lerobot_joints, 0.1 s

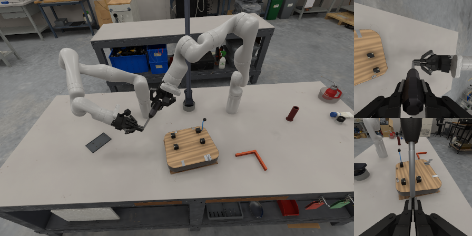R joints -76 58 -75 109 0 60 97, 403 -306 226, 0 82 -57, 100 0 -1, 2. L joints 33 26 -24 68 -9 62 -50, 401 -185 385, 2 -52 -86, 0 -86 52, 30. Camera 1043 -77 929, -71 -2 -71, 2 100 -5
{"right_j1.pos": -76.3, "right_j2.pos": 57.6, "right_j3.pos": -74.7, "right_j4.pos": 108.8, "right_j5.pos": -0.1, "right_j6.pos": 59.5, "right_j7.pos": 97.4, "right_grip.pos": 2, "left_j1.pos": 32.8, "left_j2.pos": 26.4, "left_j3.pos": -23.5, "left_j4.pos": 68.5, "left_j5.pos": -8.6, "left_j6.pos": 61.7, "left_j7.pos": -49.6, "left_grip.pos": 36}

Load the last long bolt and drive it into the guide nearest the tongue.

{"right_j1.pos": -76.3, "right_j2.pos": 57.2, "right_j3.pos": -75.5, "right_j4.pos": 108.8, "right_j5.pos": -0.8, "right_j6.pos": 59.8, "right_j7.pos": 97.1, "right_grip.pos": 0, "left_j1.pos": 32.8, "left_j2.pos": 26.6, "left_j3.pos": -23.6, "left_j4.pos": 68.8, "left_j5.pos": -8.8, "left_j6.pos": 61.2, "left_j7.pos": -49.4, "left_grip.pos": 23}
